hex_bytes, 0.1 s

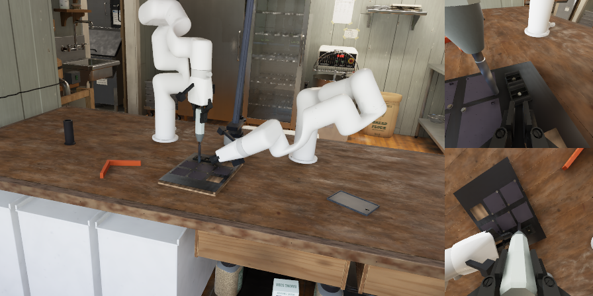R -65 387 1395, 1 100 -1, -66 2 76, 34. L 6 562 1394, -65 54 53, 64 0 77, 12. Camera 604, 2 35 94, 100 -5 0

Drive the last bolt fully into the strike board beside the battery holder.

7FE8077E7800800800FFF800800800800800800DD7
